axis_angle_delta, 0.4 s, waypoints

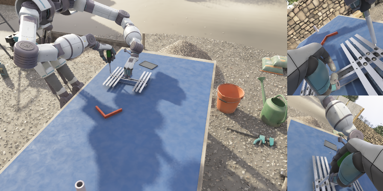R 514 -43 183, 14 15 -98, 56 81 20, 21, tips 21 36 154, 33 77 155, 9 78 154. L 668 -33 43, 0 -14 -99, -1 99 -14, 0, tips 24 -44 133, 27 -72 135, 9 -54 93. Base. Camera 1231 -1426 968, -24 77 -59, 95 31 2

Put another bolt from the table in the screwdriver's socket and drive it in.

right position: 0.0 0.0 -1.1; gripper: 0.6; thumb: 0.3 2.6 -0.8; index: -0.2 -1.3 -0.4; middle: -0.1 -1.2 -0.5
left position: 0.0 0.0 0.0; thumb: 0.0 0.0 0.0; index: -0.1 0.0 0.0; middle: 0.0 0.0 0.0
base: 0.0 0.0 0.0
